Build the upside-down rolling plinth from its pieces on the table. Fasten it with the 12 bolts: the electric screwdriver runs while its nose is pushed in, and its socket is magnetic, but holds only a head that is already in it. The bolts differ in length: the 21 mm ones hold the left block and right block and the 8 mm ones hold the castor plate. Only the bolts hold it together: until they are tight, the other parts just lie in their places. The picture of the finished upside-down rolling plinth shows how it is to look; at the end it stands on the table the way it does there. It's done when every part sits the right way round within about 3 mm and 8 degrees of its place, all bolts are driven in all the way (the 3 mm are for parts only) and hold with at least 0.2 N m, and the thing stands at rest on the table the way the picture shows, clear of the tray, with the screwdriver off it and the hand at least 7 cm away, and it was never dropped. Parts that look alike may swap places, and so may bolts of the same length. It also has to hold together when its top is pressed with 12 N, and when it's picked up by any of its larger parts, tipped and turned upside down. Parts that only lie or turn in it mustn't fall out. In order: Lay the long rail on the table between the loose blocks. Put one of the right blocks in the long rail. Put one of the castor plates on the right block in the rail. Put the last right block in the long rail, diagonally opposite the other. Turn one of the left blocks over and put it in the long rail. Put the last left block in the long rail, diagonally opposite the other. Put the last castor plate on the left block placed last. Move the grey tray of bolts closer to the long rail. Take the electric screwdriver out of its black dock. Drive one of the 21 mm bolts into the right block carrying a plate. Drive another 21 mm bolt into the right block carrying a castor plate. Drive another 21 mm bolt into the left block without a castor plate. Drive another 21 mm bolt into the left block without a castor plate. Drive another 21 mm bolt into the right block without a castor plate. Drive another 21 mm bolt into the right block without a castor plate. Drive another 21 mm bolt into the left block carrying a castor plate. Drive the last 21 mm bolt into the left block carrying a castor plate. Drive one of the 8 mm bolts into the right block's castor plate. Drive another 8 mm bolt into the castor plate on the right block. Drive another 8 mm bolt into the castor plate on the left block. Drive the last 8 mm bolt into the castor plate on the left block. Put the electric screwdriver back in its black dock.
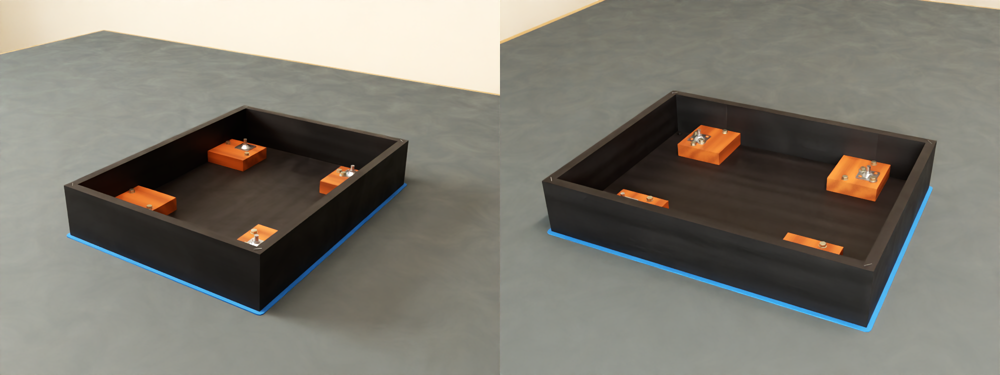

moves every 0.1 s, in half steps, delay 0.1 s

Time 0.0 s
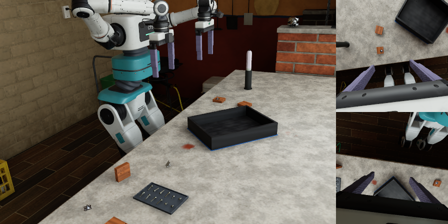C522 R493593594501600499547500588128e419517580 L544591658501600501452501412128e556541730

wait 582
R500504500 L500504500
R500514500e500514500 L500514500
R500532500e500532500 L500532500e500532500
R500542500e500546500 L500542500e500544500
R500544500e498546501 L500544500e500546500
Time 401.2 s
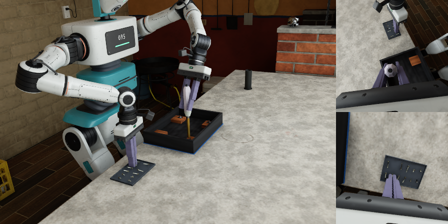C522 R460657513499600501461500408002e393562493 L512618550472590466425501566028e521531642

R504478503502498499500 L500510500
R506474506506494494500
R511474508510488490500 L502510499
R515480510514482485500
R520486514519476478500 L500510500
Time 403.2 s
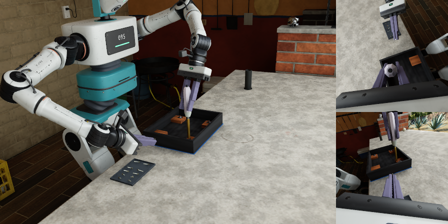C522 R481642531561540568565524428002e379572496 L512619550472590466425501566028e521531641

R519486517507490452500e524536502
R519486517506492458500 L500510500
R520488516504494463500
R519494517503496473500
R516496516504498482500 L498510501
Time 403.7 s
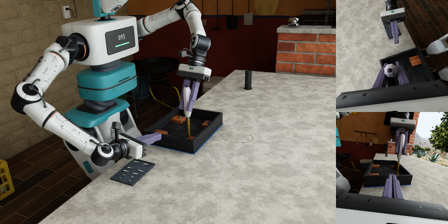C522 R486639535566512574575501434002e385582498 L512619550472590466424501565028e521531641

R513498511501500490500
R508500507
hold
hold
hold
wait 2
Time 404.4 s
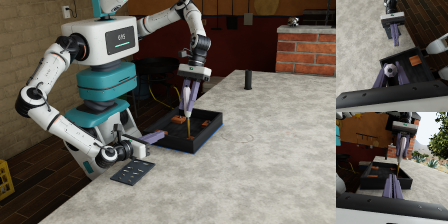C522 R488638537566509574575498434002e386584498 L512619550472590466425502566028e521531641

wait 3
L500508500
L500506500
L499496498
L501484497
L501468497
R501500502 L502442499
L498432501
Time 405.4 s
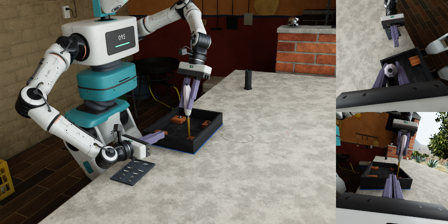C522 R488638537566509574575498434002e386584498 L512614549472590466425502566028e520528643

L495426498
L482432489
L467450477
L449470467
L433482455
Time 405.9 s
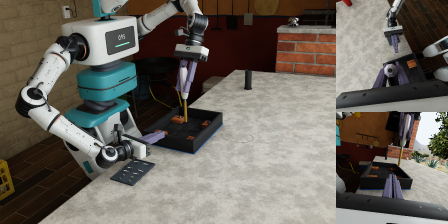C522 R489638537566509574575498434002e386584498 L507597546472590466425502566028e515521640

L426490450
L424498451
L433504458
L450506468
L469504481
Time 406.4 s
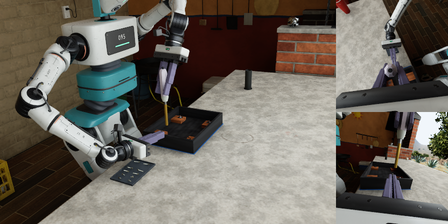C522 R489638537566509574575498434002e386584498 L487596533472590466425502566028e505520629

L486504492
L496504497
hold
hold
hold
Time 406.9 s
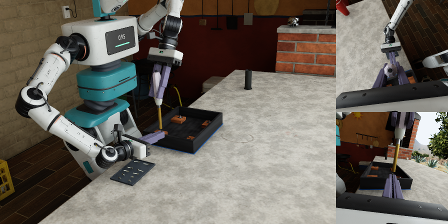C522 R489638537566509574575498434002e386584498 L484598532472590466425502566028e505521627

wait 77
L501500502
L504504503
L505506504
L503506505
L503506505
L502504503
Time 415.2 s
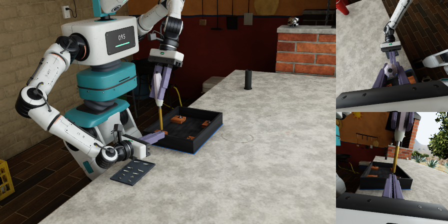C522 R489638537566509574575498434002e386584498 L485599532472590466425502566028e506521628

L501502502
hold
hold
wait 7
L499498503
hold
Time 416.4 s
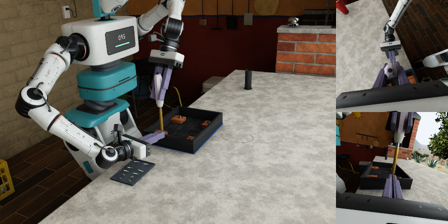C522 R489638537566509574575498434002e386584498 L485600533472590466425502566028e506521628

hold
L501502502
L500504500
L498506501
L498506501
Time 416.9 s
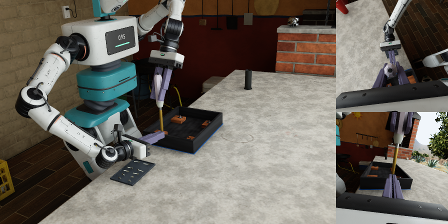C522 R489639537566509574575498434002e386584498 L485601533472590466425502566028e506521628

R500496500 L498508501
L500510500
L500510500
L498512501
hold
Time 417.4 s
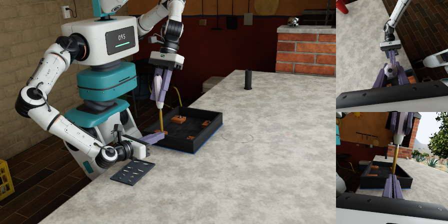C522 R488639537566510574575498433001e386584498 L485602533472590465424502566028e506522628

L499510503
hold
hold
L499504503
L499500503
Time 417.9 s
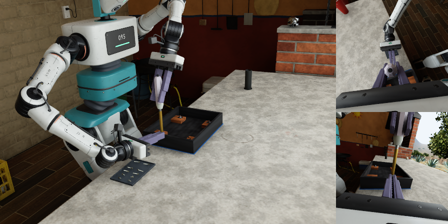C522 R489639537566510574575498433002e386584498 L485602533472589465424502565028e506522628

L501498502
L501498502
hold
hold
hold
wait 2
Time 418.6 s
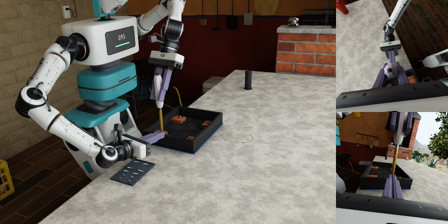C522 R489638537566510574575498434001e386584498 L485601533472590465425502566028e506521628

hold
R500498500502500499500
R500500500502500499514
R499500498502500499508
hold
R499498498500500500500
hold
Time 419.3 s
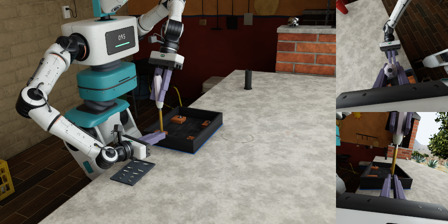C522 R489639537566509574575499434008e386584498 L485601533471590466425501566028e506522628

R497498499 L503498501
R495498498 L505500504
R491500492495498498500 L516498507
R489500485486498496500 L529494511
R488504479475496496500 L549492514
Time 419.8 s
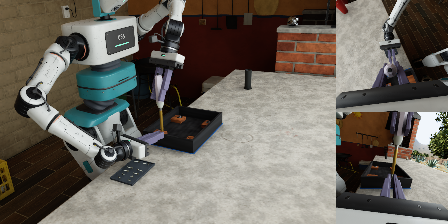C522 R487638536566511575575496434008e385583498 L487601534472590466425502566028e508522630

R486508476465494495500 L566494516
R488510475455492493500 L582496518
R490510474445488492500 L590496521
R489512472442484491500 L584504519
R487512473443480493500 L570514514
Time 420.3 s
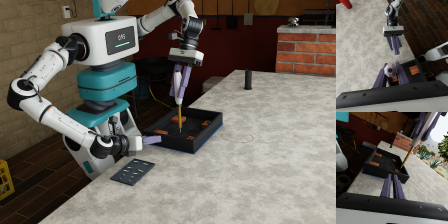C522 R484641529561537570579466449008e380574496 L508600539472590466425501566028e515527635

R487512473444476495500 L550524506
R486510471445474496500 L531530503
R485510469446472498500 L517532502500500500500
R483510470446470498500 L507526501
R483510470450466501500e510480494 L502516499
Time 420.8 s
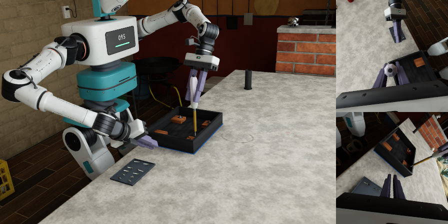C522 R481644520548568555584446494008e379568496 L518608541471590466425501566028e518534634

R484510468451464502500 L499508498
R484506468453460506500 L500502500
R485506469454458508500
R485506469457458508500
R485506469459456512500
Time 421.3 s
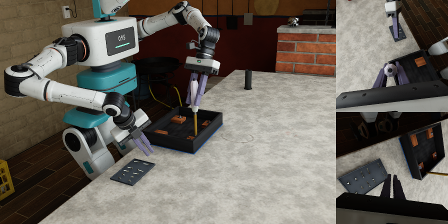C522 R476645511529590532577458548008e385565494 L518610541472590466425501566028e518535634

R484506468460456515500
R484506468464456518500
R486506471470460517500
R487508477474464515500
R490510483481474511500
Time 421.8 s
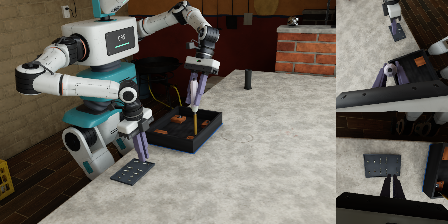C522 R472647503507599507553490584008e395564493 L518610541472590466425501566028e518535634

R493512488489484509500
R496510493494490506500
R496508497 L500500500
hold
hold
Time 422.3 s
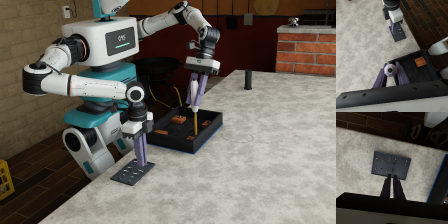C522 R471650500501600500543500591008e397565493 L518610541472590466425501566028e518535634

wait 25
L500500500
L500504500
L500508500
L501508502
L501506502e498496497
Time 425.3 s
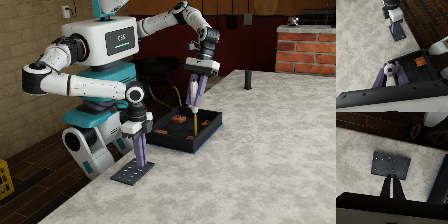C522 R471650500501600500543500590008e397565493 L518612541472590466425501566028e518536634

L503504501
hold
hold
hold
R500500500
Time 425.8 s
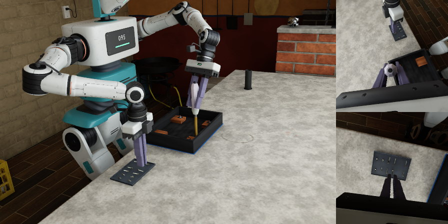C522 R471650500501600500543500590008e397564493 L519613541472590466425501566028e518536634

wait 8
L500500500
L500504500
L500504500
L500504500
L500504500
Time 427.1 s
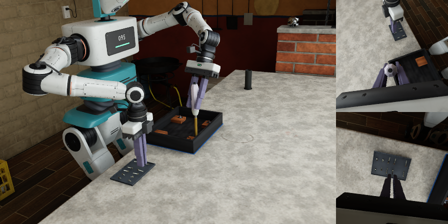C522 R471650500501600500543500590008e397565493 L519614541472590466425501566028e518536633

L500504500
hold
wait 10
R500502500 L500500500
R500508500 L501502502
R499514503 L501506502
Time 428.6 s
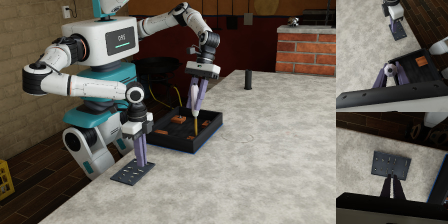C522 R471650500501600500543500590008e397565493 L519615541472590466425501566028e518537633

R496520505 L500510500
R495522503 L500512500
R496522500 L500510500
R497518499 L500508500
R500512500 L500510500
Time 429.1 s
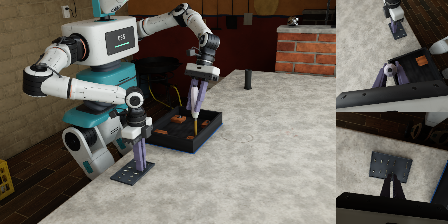C522 R470656501501600500543500590008e398567493 L519617541472590466425501566028e518538633

R502506499500500500503 L500510500
R502502499500500500503 L498510501
R500500500500500500503 L498510501
R500500500500500500503 L500510500
R500500500500500500496
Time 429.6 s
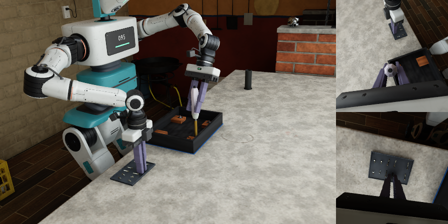C522 R470657501501600500543500590011e398567493 L519617541472590466425501566028e518538633

L500510500
hold
hold
hold
R500502500 L500510500
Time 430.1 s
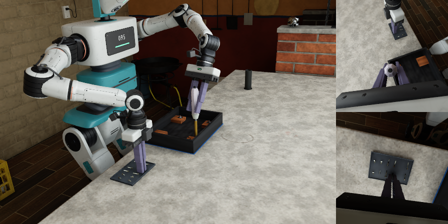C522 R470657501501600500543500590005e398567493 L519617541472590466425501566028e518538633

R498502501
R497502502 L498510501
hold
R500504500 L500510500
R501506502500500500495 L500512500
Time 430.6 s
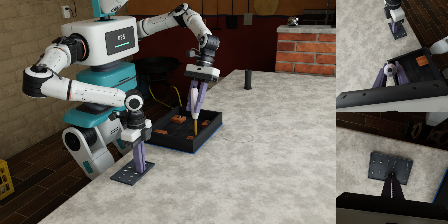C522 R469657501501600500543500590005e397567493 L519618541472590466425501566028e518538633

hold
hold
hold
hold
hold
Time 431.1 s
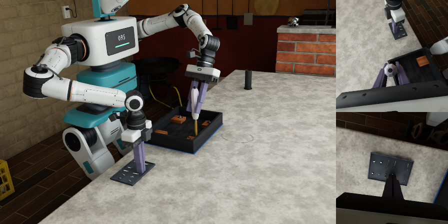C522 R469657501501600499543500590001e397567493 L519618541472590466425501566028e518538633

hold
hold
hold
hold
hold
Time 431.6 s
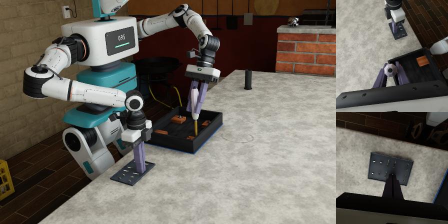C522 R469657501501600499543500590002e397567493 L519618541472590466425501566028e518538633

hold
R500502500
R500498500
R500490500
R502480499502502499500 L498510501
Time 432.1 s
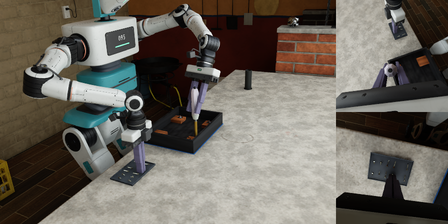C522 R469657501501600500543500590002e397567493 L519618541472590466425501566028e518538633

R502476503503506498500
R504476507508514493500 L498510501
R507478512513520490500
R512484516519526489500
R514490520524532486500
